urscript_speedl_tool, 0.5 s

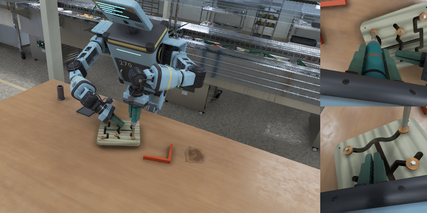R -124 769 1120, 82 57 -7, -9 0 -100, 3. L -54 662 1037, -1 100 -1, -90 0 43, 30. Base. Camera 838, 5 50 87, 99 -11 0

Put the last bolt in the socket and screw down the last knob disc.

speedl(in_tool([-0.025, 0.001, 0.023, 0.00, 0.00, 0.00]), a=5) # right
rq_move(240) # right
speedl(in_tool([0.000, 0.000, 0.004, 0.00, 0.00, 0.00]), a=5) # left
rq_move(252) # left
set_base([0.000, 0.000, 0.000])
